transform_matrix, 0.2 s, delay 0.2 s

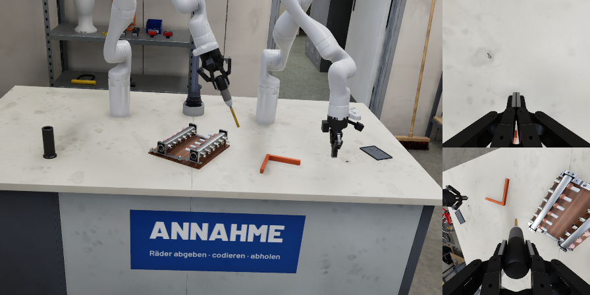R 404 92 1041, 0 41 -91, -6 -91 -41, 31. L 505 527 829, 1 8 -100, 100 -6 1, 0. Camera 2093 -18 1566, -90 7 -42, 4 100 7
right matrix: 0.998 -0.059 -0.001 0.404 -0.054 -0.909 0.414 0.092 -0.026 -0.413 -0.910 1.041; gripper: 0.031
left matrix: 0.055 0.998 0.011 0.505 0.995 -0.056 0.077 0.527 0.078 0.007 -0.997 0.829; gripper: 0.000

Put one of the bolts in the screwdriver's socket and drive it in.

right matrix: 0.998 -0.060 -0.001 0.404 -0.054 -0.908 0.416 0.092 -0.026 -0.415 -0.909 1.042; gripper: 0.001
left matrix: 0.238 0.971 0.017 0.500 0.969 -0.238 0.060 0.533 0.063 0.003 -0.998 0.830; gripper: 0.011
